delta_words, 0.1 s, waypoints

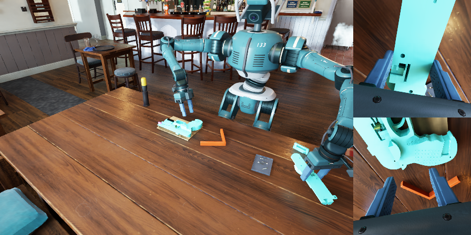R 49 559 1001, 21 94 -25, 67 5 74, 52. L 495 599 555, -9 99 13, -99 -7 -13, 55. Base. Camera 1443, -1 51 86, 100 3 0

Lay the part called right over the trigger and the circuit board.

R right 24 up 12 near 12 tipnear 10 cw 3 tipright 9 L left 41 up 17 away 43 tipaway 11 ccw 4 tipleft 6 close 10 B500500500
